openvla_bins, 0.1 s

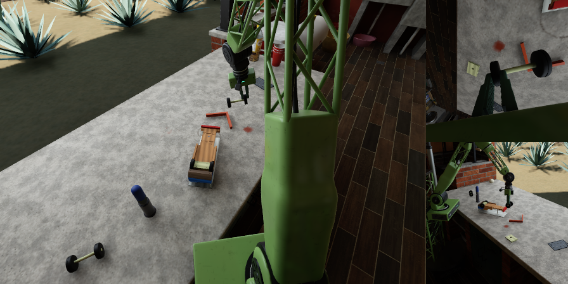R 156 -210 907, 26 59 76, -97 16 21, 13. Base. Head -8 48. Camera 740, 0 -67 -74

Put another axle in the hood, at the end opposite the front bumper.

114 139 121 128 124 137 0 128 128 128 128 128
